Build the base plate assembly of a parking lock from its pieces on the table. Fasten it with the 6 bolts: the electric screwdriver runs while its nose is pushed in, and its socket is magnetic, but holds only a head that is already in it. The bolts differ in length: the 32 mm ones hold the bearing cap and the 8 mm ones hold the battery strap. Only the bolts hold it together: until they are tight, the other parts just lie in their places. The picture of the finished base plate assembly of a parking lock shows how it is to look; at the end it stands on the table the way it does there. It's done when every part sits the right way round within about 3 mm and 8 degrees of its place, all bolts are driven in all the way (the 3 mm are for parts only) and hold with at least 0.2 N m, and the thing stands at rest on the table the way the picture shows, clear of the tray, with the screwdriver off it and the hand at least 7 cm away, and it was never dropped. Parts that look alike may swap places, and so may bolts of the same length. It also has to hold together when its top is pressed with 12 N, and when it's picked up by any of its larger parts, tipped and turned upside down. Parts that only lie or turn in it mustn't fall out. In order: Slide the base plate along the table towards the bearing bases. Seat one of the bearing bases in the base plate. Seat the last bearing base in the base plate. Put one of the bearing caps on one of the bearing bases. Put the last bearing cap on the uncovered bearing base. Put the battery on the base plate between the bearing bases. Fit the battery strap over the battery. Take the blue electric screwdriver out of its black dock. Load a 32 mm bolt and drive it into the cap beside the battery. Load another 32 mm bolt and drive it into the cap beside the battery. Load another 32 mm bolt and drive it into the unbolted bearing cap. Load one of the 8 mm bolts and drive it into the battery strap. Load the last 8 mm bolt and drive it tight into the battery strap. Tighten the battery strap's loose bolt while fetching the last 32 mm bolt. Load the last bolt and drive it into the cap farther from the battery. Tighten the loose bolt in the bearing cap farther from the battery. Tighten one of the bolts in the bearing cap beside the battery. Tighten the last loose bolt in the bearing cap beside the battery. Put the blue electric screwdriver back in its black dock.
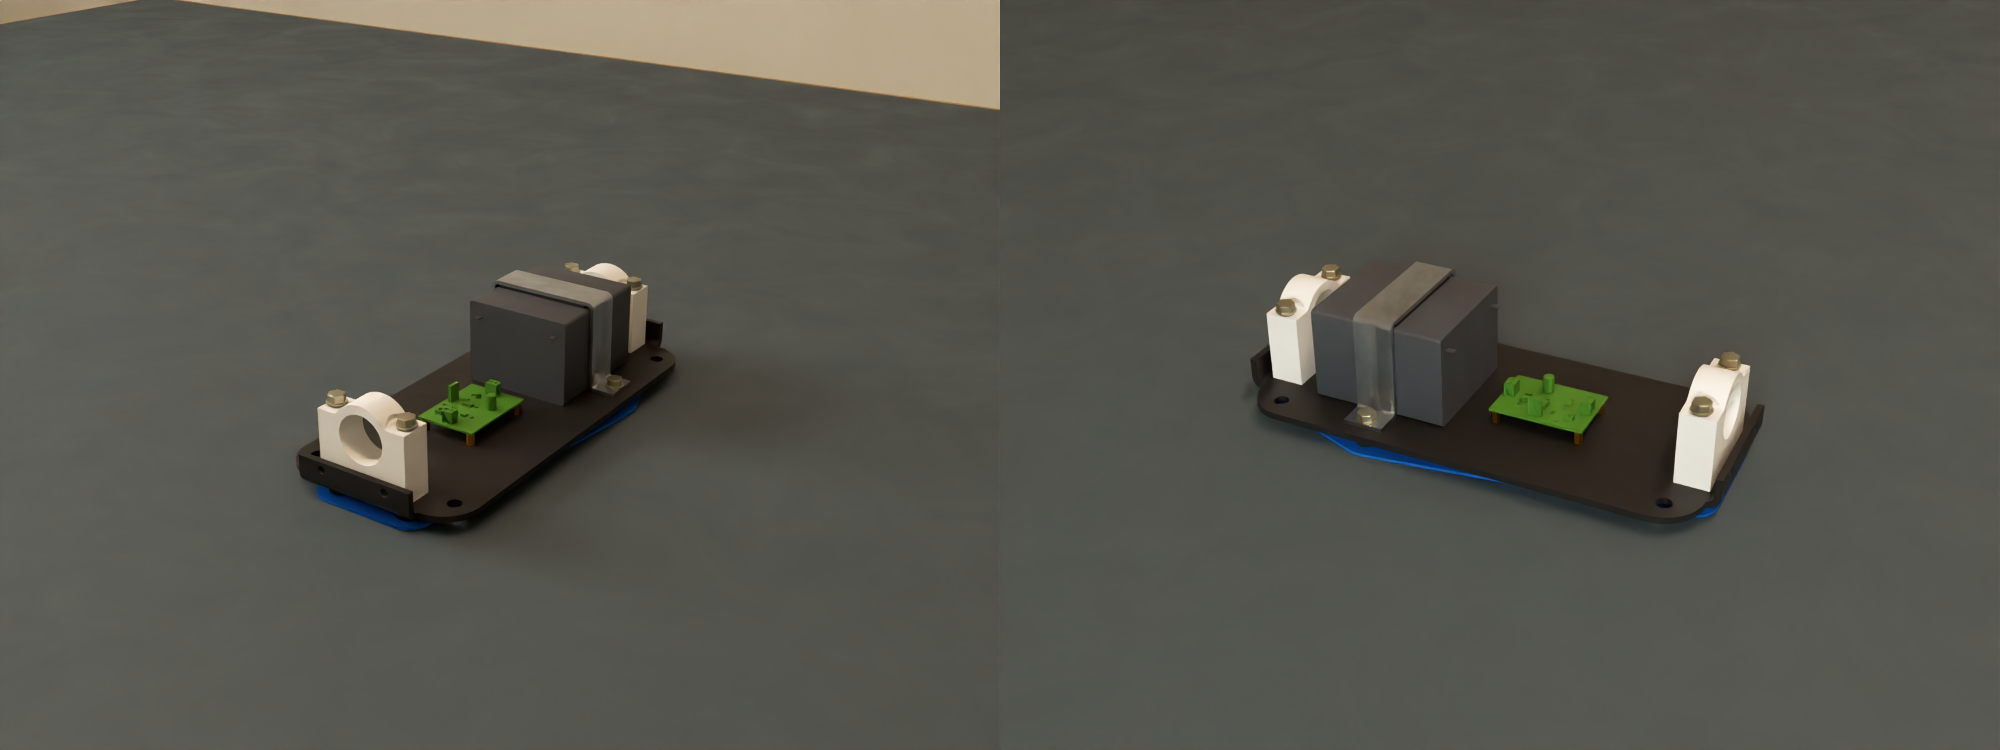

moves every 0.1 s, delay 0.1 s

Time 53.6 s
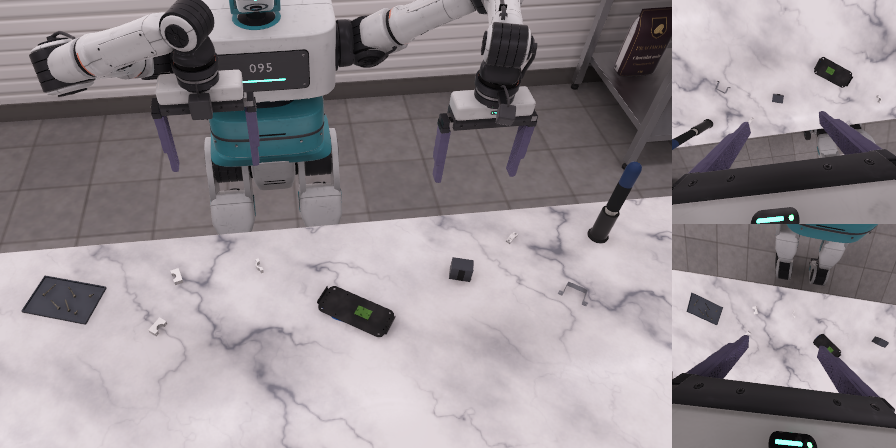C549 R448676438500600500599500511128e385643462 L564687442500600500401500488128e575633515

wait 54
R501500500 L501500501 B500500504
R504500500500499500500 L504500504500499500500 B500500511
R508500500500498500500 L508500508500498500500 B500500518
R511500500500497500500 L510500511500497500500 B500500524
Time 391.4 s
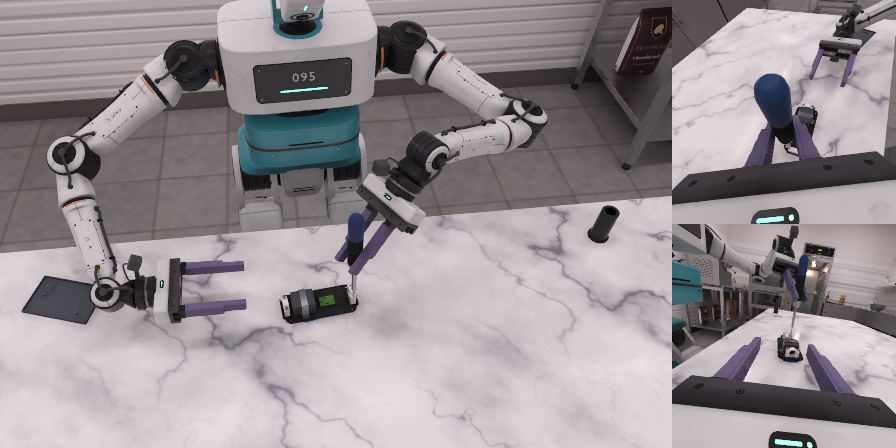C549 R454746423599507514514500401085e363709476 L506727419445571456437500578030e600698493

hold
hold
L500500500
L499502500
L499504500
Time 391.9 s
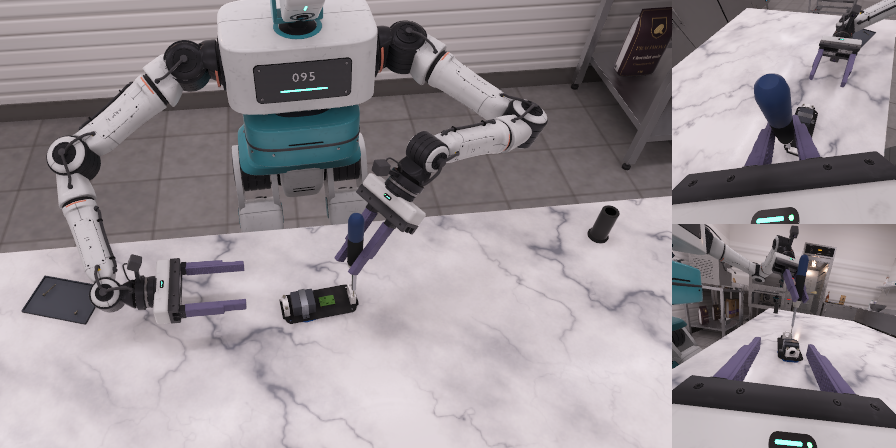C549 R454746423599507514514500401085e363709476 L506727419445571456437500578030e600698493

L500505501
L501504501
L500504500
L500504500
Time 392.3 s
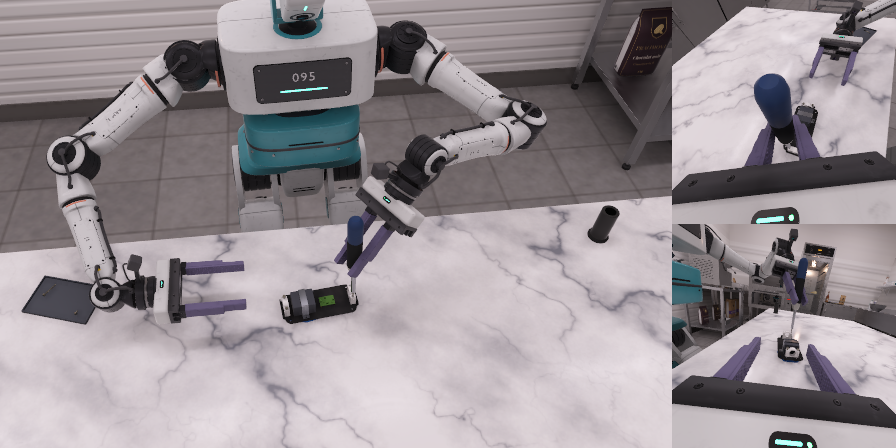C549 R454746423599507514514500401085e363709476 L506729419445571456437500578030e600699494

L500504501e501499502
L500504501
L500504500
hold
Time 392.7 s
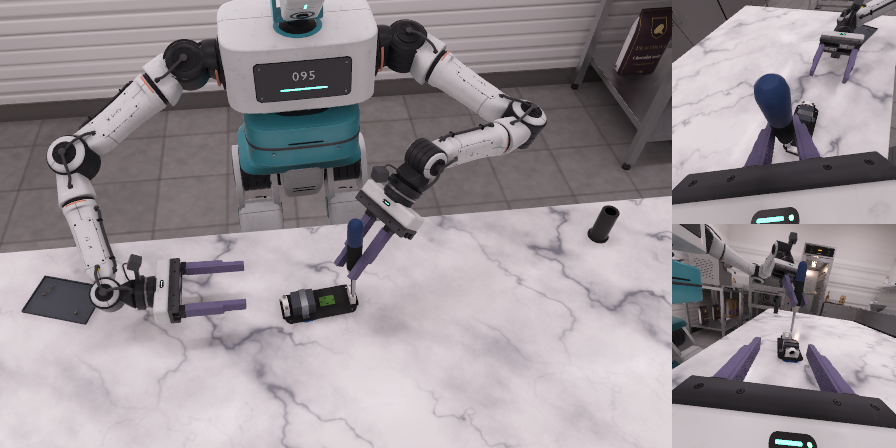C549 R454746423599507514514500401085e363708475 L505731419445571456437500578030e600699494

hold
hold
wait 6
R498500500501500501460 L500503500
R494501500503500504460 L500505500
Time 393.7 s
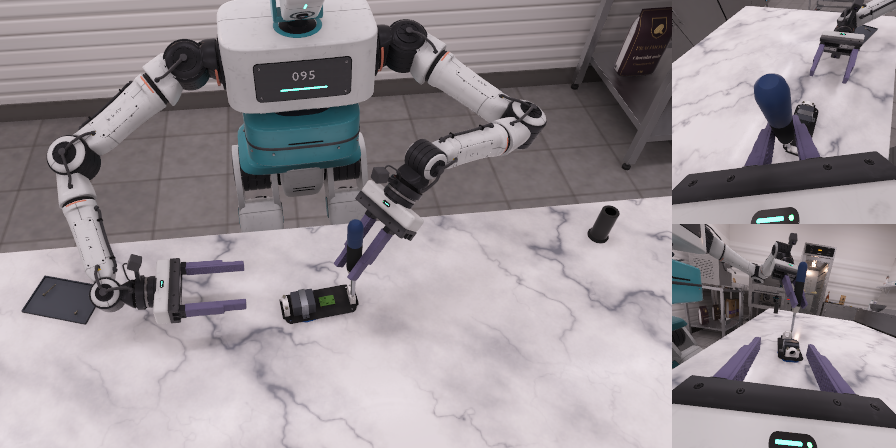C549 R454746423599507514514500401085e363708476 L505731419445570456437500578030e600700495

R485502500507501509460 L500505500
R473502499513503515500 L501504500
R462502499518505520460
R455503499521506524462 L501504501
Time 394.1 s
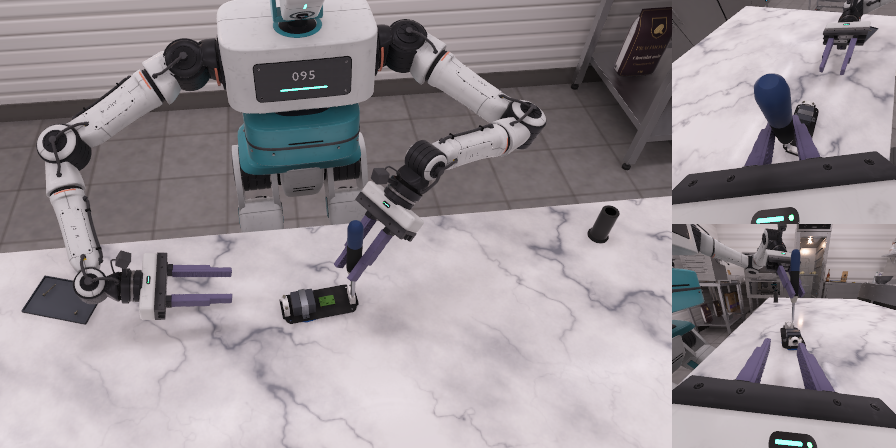C549 R442747423596525513508521403045e357700479 L505732419444570455437500578030e600700495

R451504499522509526500
R451504499521512527500 L500505501
R452505500520514527500
R452506498519516527500 L499504499
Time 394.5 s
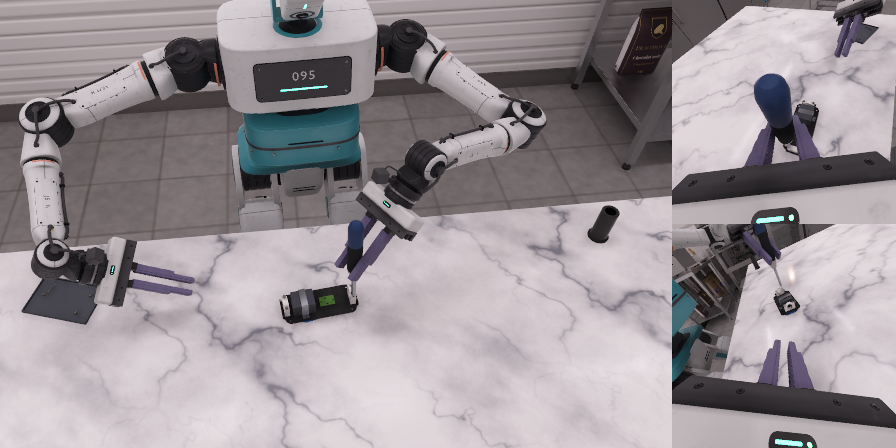C549 R423748422584554511482546413011e353691484 L506732419445570455437500578030e601700495

R451506498518518526500 L499504499501500500500
R450505498517520526500 L500504499
R450505498514521526500
R452505499512523526500
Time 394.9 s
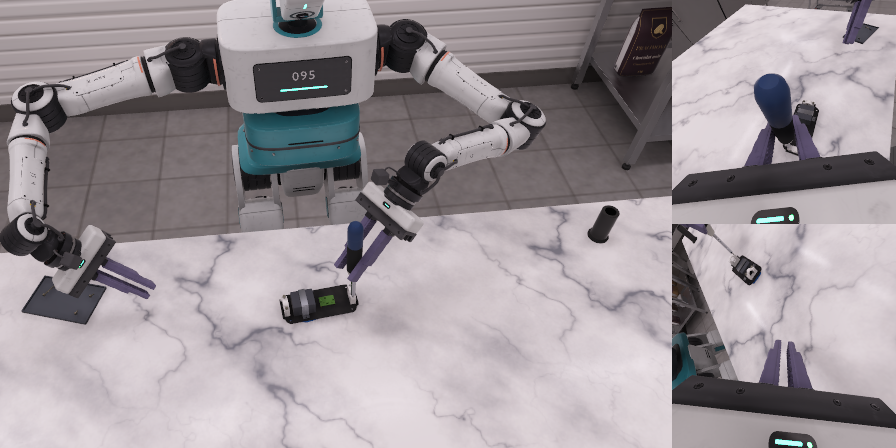C549 R401750422559580508440550438011e350685489 L506732419445571456437500578030e600700495

R452505499510524525500
R451505500508525525500
R452505500505526524500 L500502500
R454506499503526523500 L500499500
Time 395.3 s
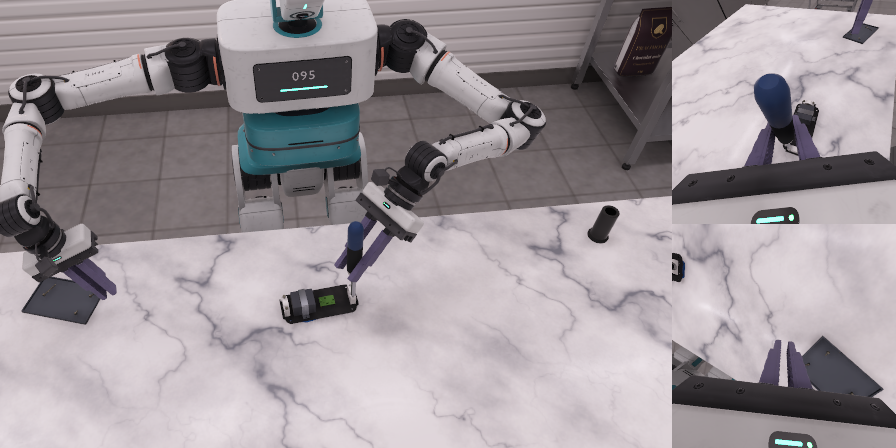C549 R377753422523597503405523478011e348682493 L506732419445571456437500578030e600700495

R461508499501522520500 L500498500
R472510498500516515500 L500499500
R482509499499510509500
R492507500500505504500
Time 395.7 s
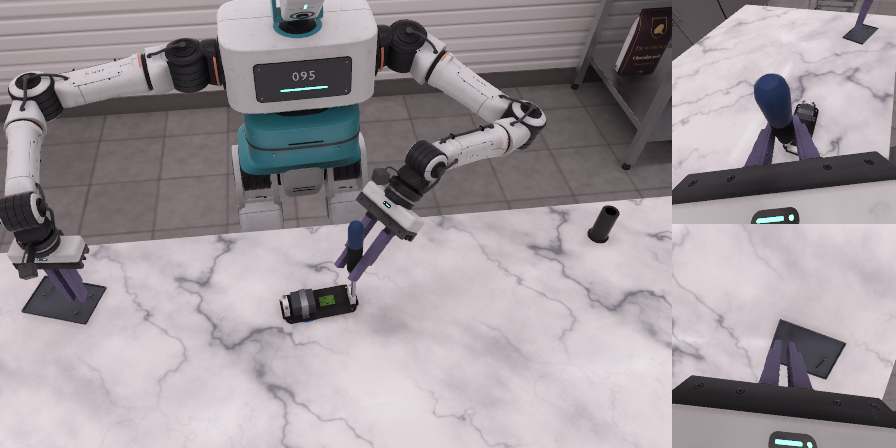C549 R364756421501600500400501504011e347682494 L506732419445571456437499578030e600700495

R498505501
R500502500500500501500
hold
R500500500
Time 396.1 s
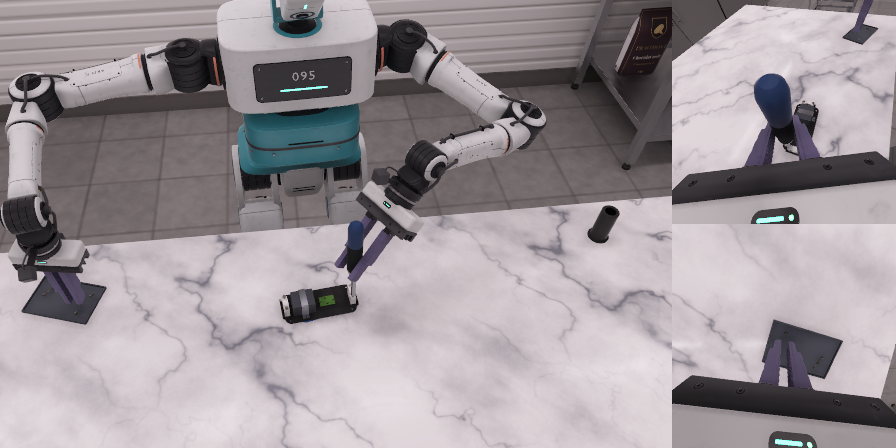C549 R364758421499600500400499505011e348682494 L506732419445571456437499578030e600700495

hold
hold
hold
hold
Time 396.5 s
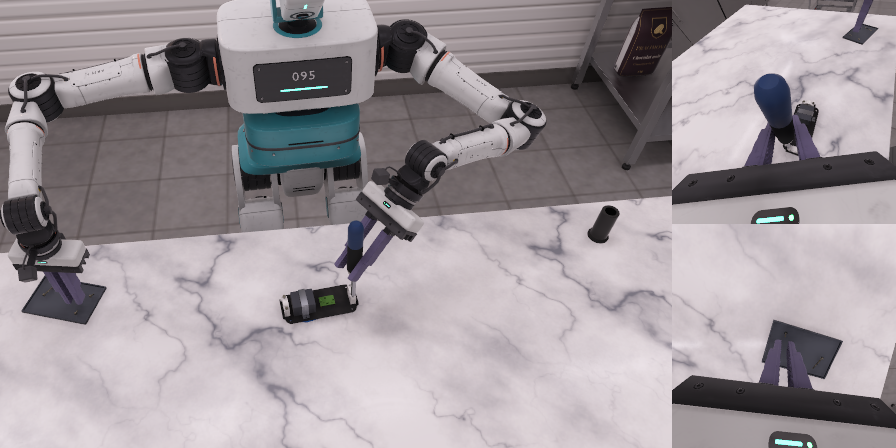C549 R363758421499600500400499505011e347682494 L506732419445571456437499578030e600700495

hold
hold
hold
hold
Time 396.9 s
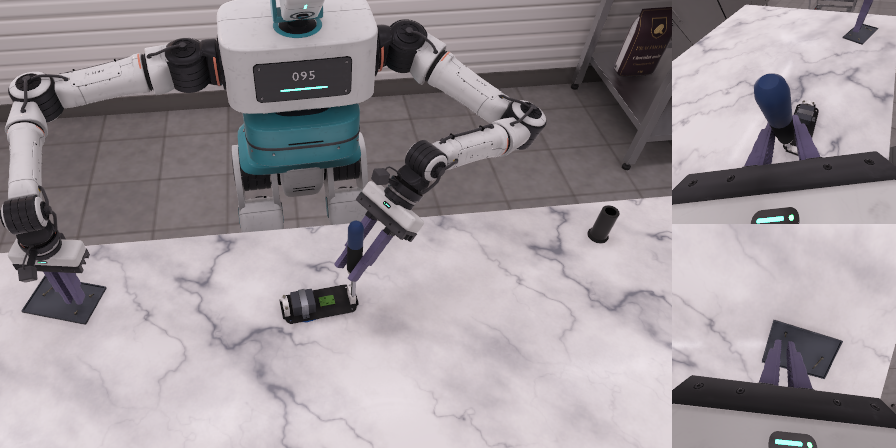C549 R364758421499600500400499505011e347682494 L506732419445571456437499578030e600700495

hold
hold
hold
hold
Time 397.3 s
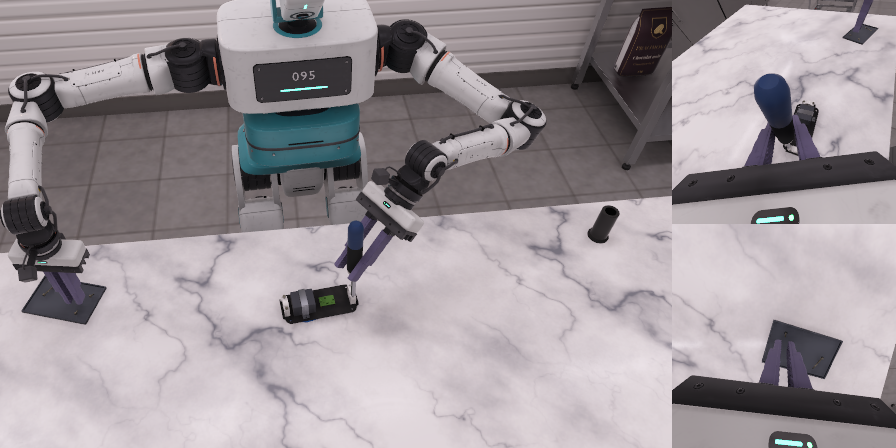C549 R364758421499600500400499505011e347682494 L506732419445571456437499578030e600700495

hold
hold
hold
hold
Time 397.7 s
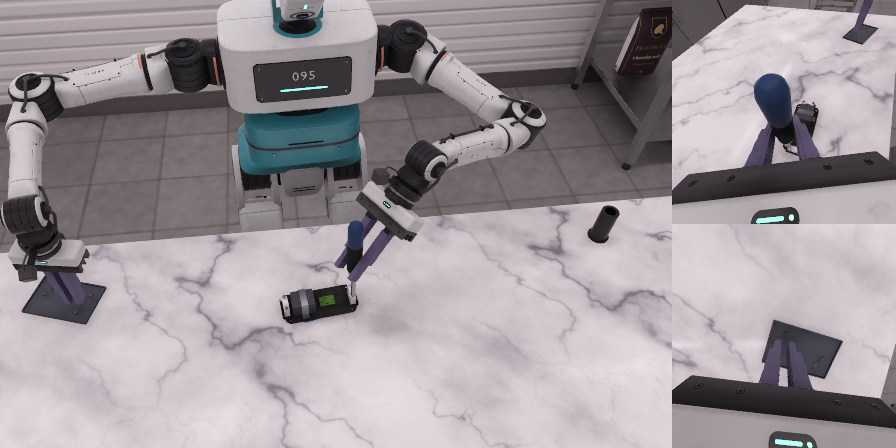C549 R364758421499600500400499505011e347682494 L506732419445571456437499578030e600700495

hold
hold
hold
hold
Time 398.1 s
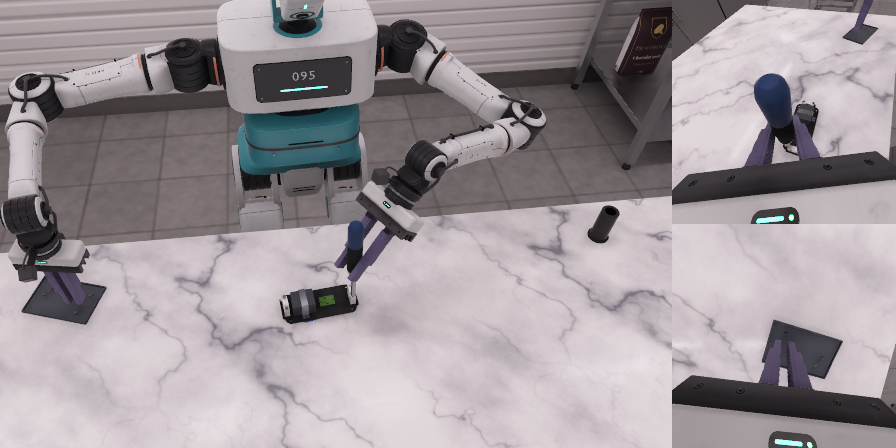C549 R364758421499600500400499505011e347682494 L506732419445571456437499578030e600700495

hold
hold
hold
hold
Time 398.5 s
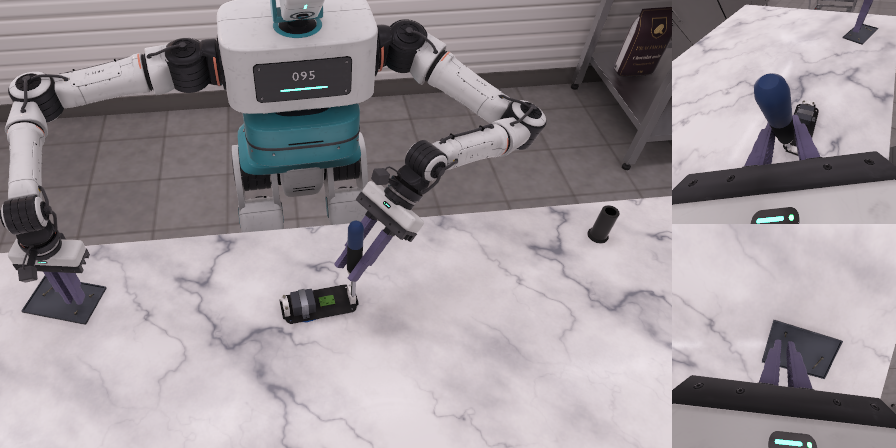C549 R364758421499600500400499505011e347682494 L506732419445571456437499578030e600700495

hold
hold
hold
hold
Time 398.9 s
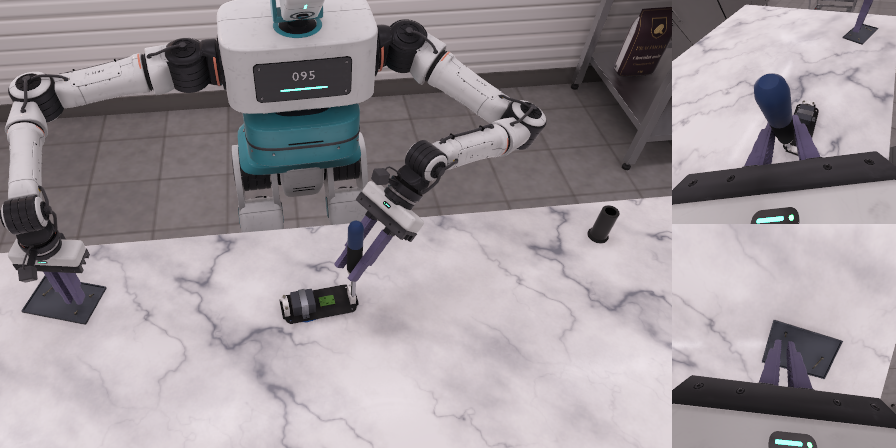C549 R364758421499600500400499505011e347682494 L506732419445571456437499578030e600700495

hold
hold
hold
hold
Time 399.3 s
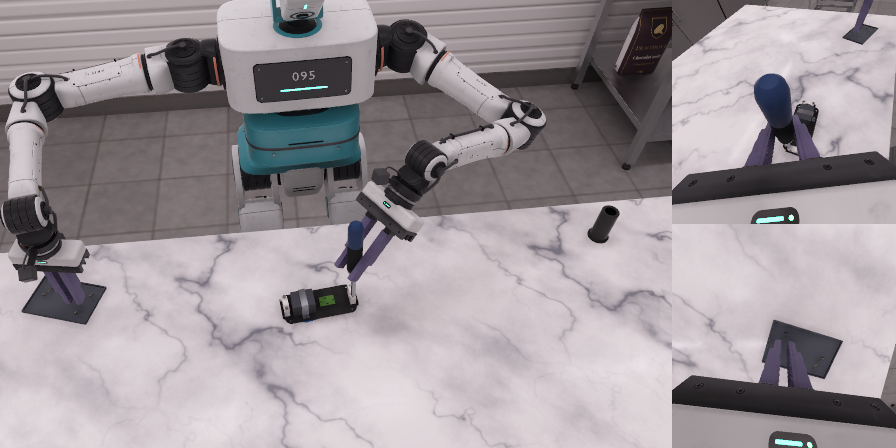C549 R364758421499600500400499505011e347682494 L506732419445571456437499578030e600700495

hold
hold
L500500501
R500502499 L500503500
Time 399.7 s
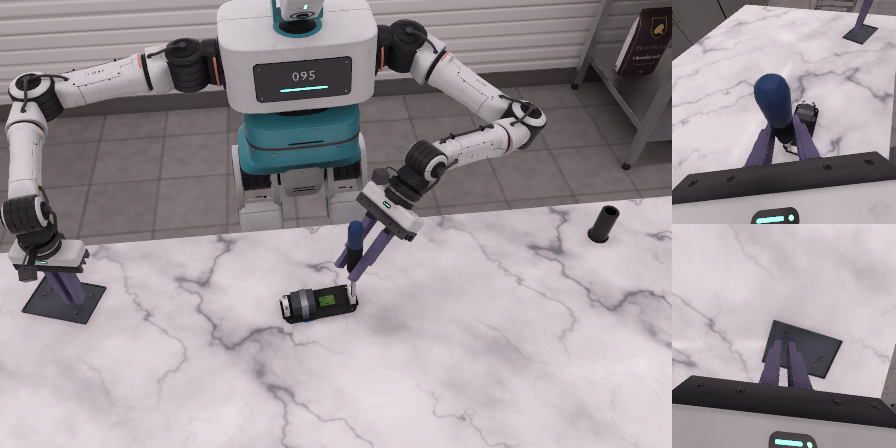C549 R364758421499600500400499505011e347682494 L506732419445571456437499578030e600700495

R500505499 L500507500
R500510498
R500513497
R499512498 L500505500
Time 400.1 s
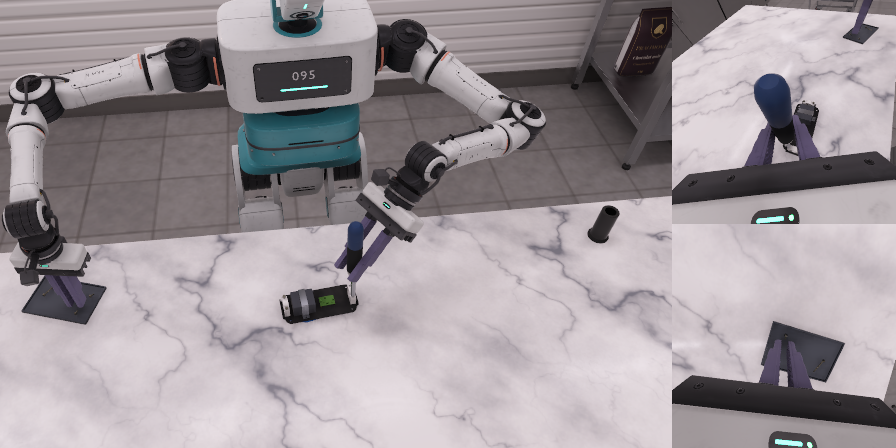C549 R364761420499600500400499505011e348683493 L506732419445570456437500578030e600700495

R499509499
R500506499
hold
R500501500
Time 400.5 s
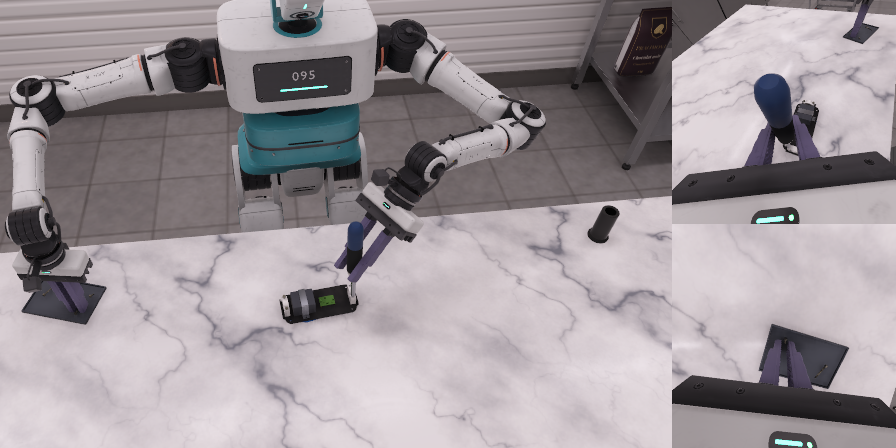C549 R363764420499600500400499505011e348684492 L506732419445571456437500578030e600700495

hold
hold
hold
hold
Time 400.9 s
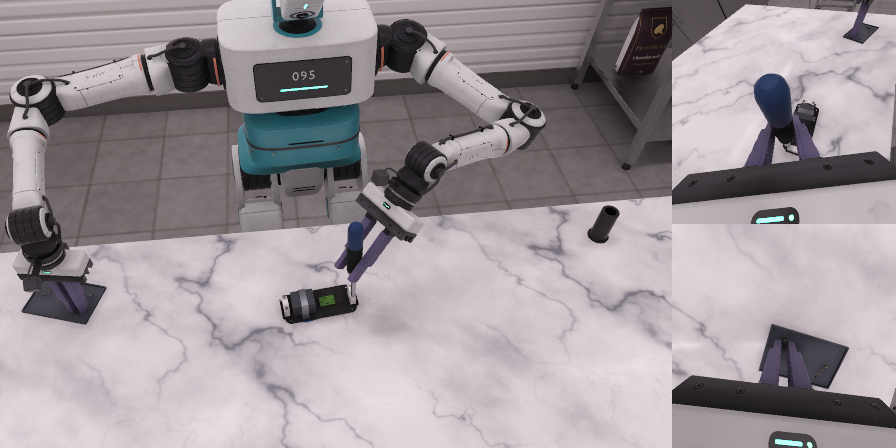C549 R363764420499600500400499505011e348684492 L506732419445571456437500578030e600700495

R500501500500500500489
hold
hold
hold
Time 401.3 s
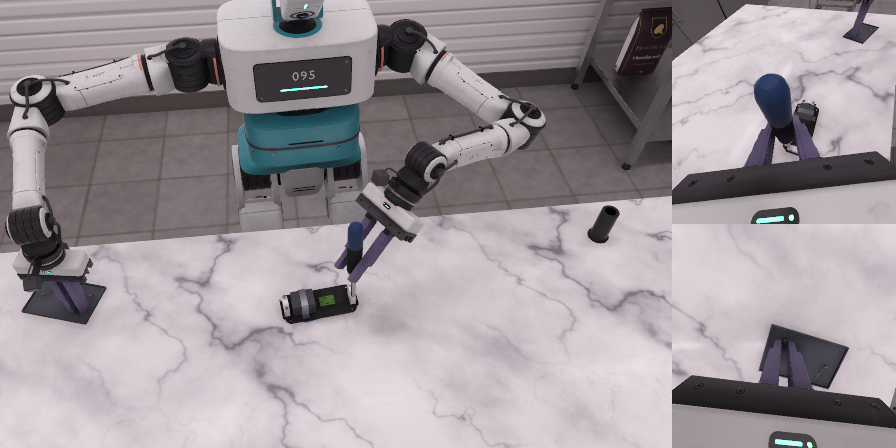C549 R363764420499600500400499505011e348684492 L506733419445571456437500578030e600700495

hold
hold
hold
hold
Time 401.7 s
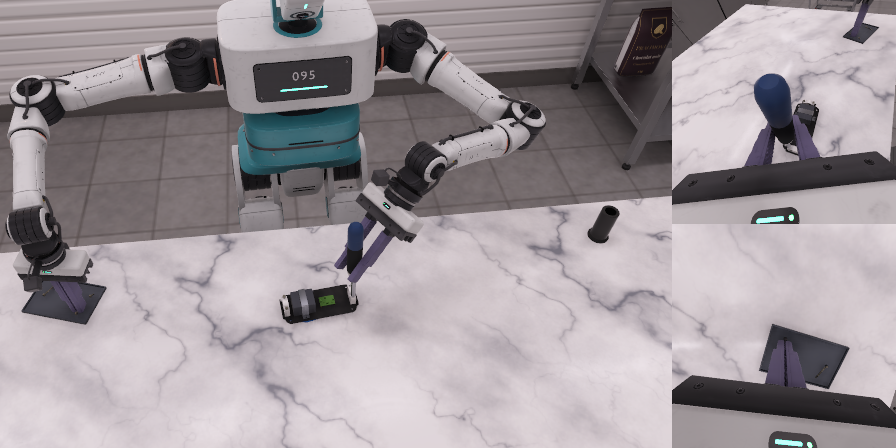C549 R363764420500600500400500505002e348684492 L506733419445571456437500578030e600700495

hold
hold
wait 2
L500499500
L500481499
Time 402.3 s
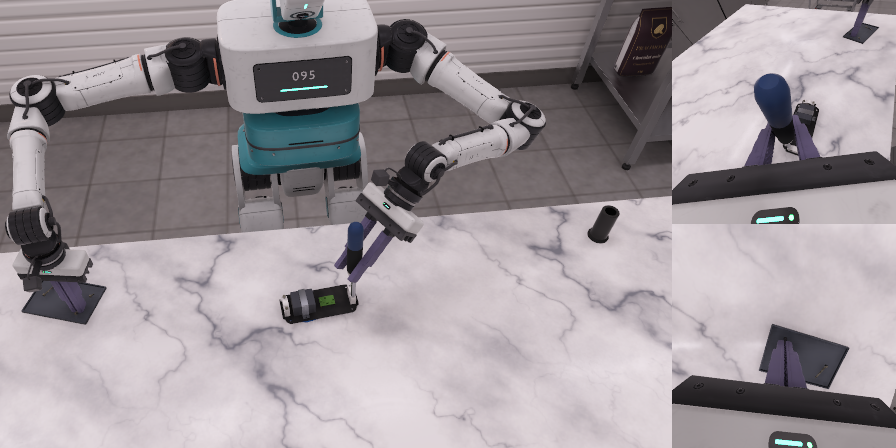C549 R363764420500600500400500505002e348684492 L506732419445571456437500578030e600700495

L500469498
L500476499
L500493500
L500499500
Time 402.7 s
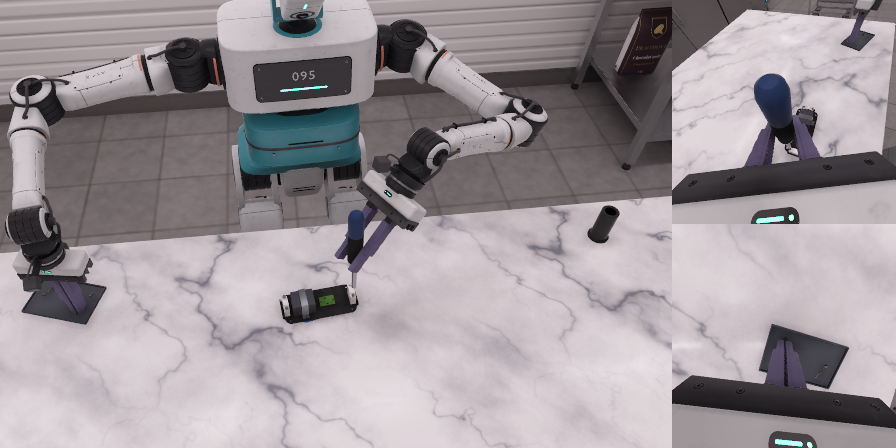C549 R363764420500600500400500505002e348684492 L506724419445571456437499578030e600697493

hold
hold
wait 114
R500499500 L497499500
R501495500 L492498500500499500500
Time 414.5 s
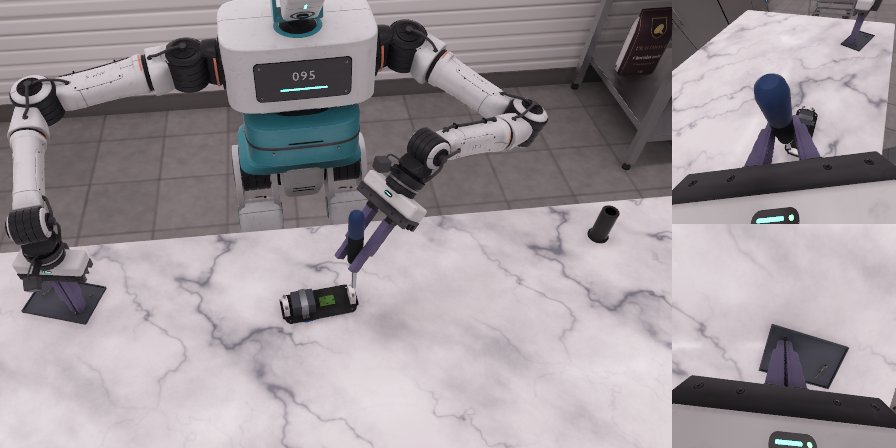C549 R363764420499600500400499505002e348684492 L506724419445571456437499578030e600697492

R503488500500498499500 L480496499500498500500
R505480500500497497500 L467493499500497500500e480495476
R513478500501492493500 L456491500500496500500
R524481502501485489500 L450490501500495500500
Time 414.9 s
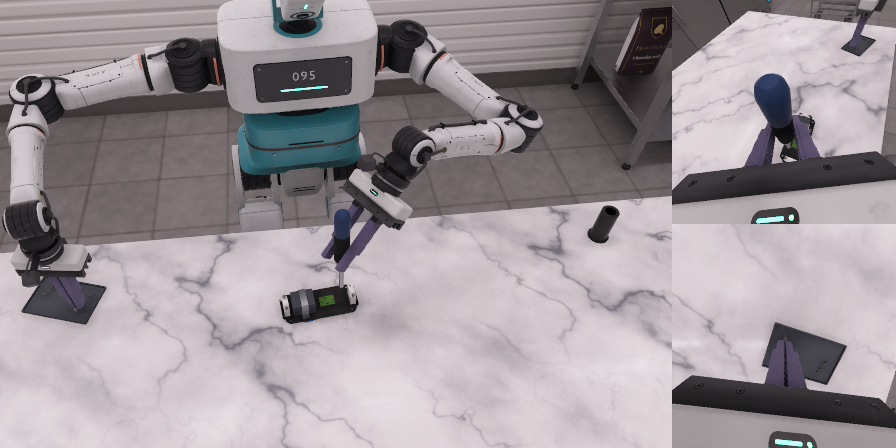C549 R365759420501600500400501503002e348683493 L497722418446571455435499576030e595696486

R536486501500479484500 L447489501500495500500
R544491502498474480500 L447487500499496500500
R549495503496472478500e502499496 L448487501499496500500
R551496504494472477500 L449488502500495500500
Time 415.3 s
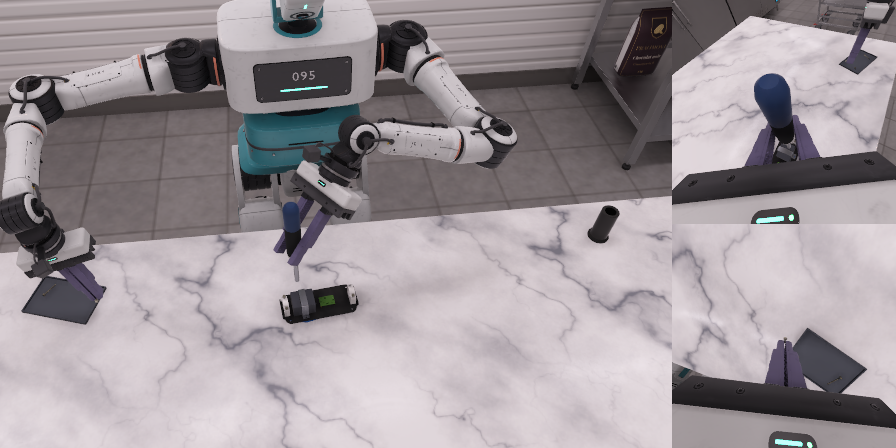C549 R379753421523597503407523473002e348683492 L474718418450571451430500571030e576693472

R551496503491473476500 L454492501500496501500
R551496502489475475500 L462496501499497501500
R551495502487476475500 L475497500499498501500
R551496502485477476500e504507491 L487499500
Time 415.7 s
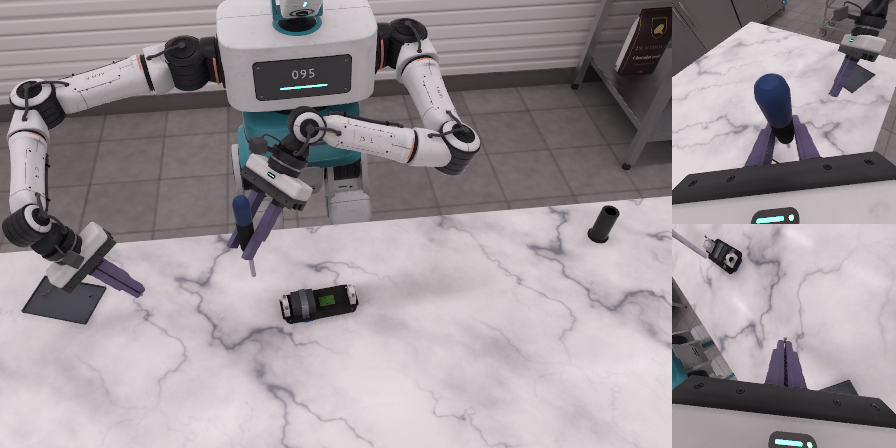C549 R402751422554584508439545435002e349684489 L454715419452571448425499567030e556689464

R552496501483479475500 L496501500500499500500e496498498
R554494500481480475500e507512487
R554495501480483475500
R554495501478485474500 L500499500
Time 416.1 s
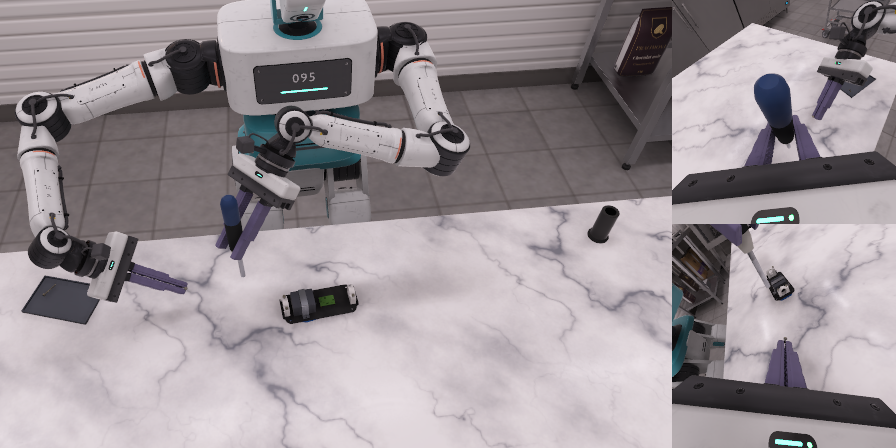C549 R428749423580558512487537408002e353690483 L450715419453570447424500565030e553689463

R551497502479487476500
R546496501480490478500
R535496500484494483500
R522497500490497490500
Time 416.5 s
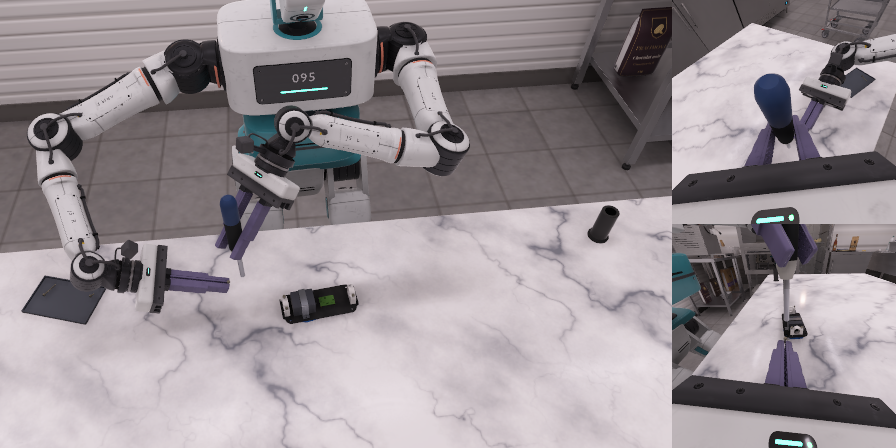C549 R447747423593534514511511401002e357698478 L450715419453571447424499565030e553689463

R510498500495498495500
R503499501498499498500
hold
hold
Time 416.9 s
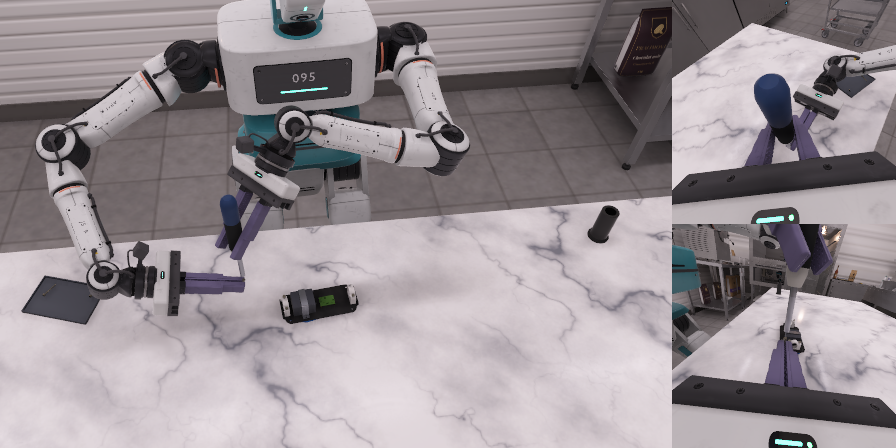C549 R453747423596526514515500401002e360702476 L450715419453570447424499565030e553689463

R500500500
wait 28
L500502501
L500507501
L500509500
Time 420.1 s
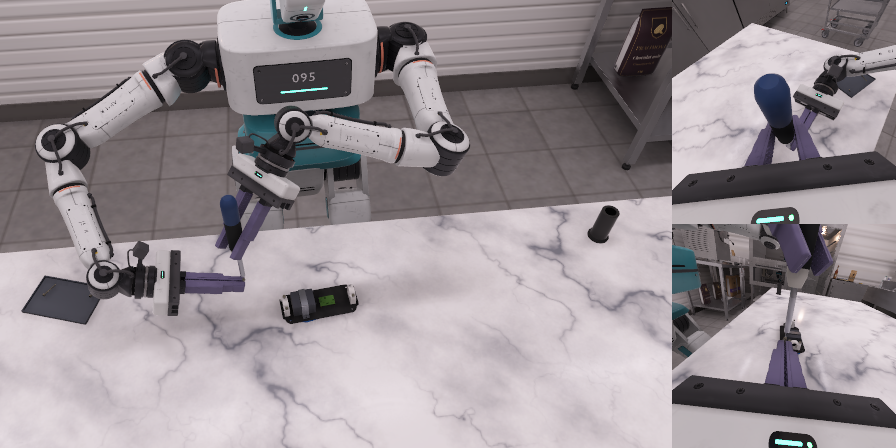C549 R453747423596526514515500401002e360702477 L450716419453570447424500565030e553690463

hold
hold
hold
hold
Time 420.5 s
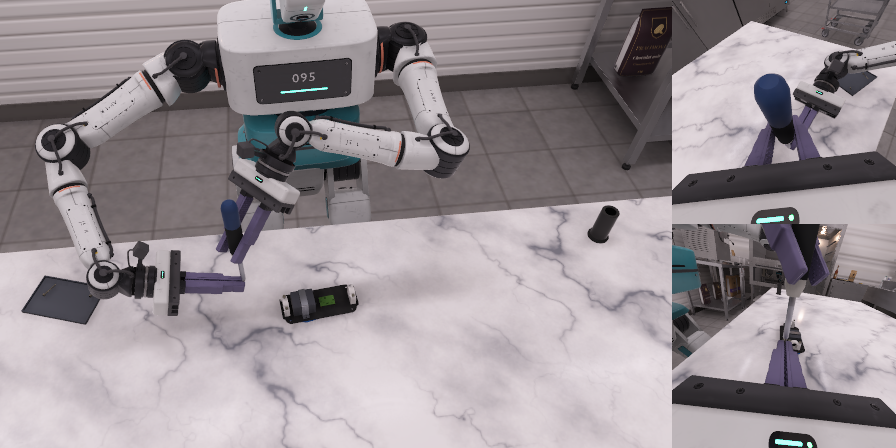C549 R453747423596526514515500401002e360702477 L450718419453571447424499565030e553691463

hold
L500500501
L500501501
L501503500
L501504500
L501506501
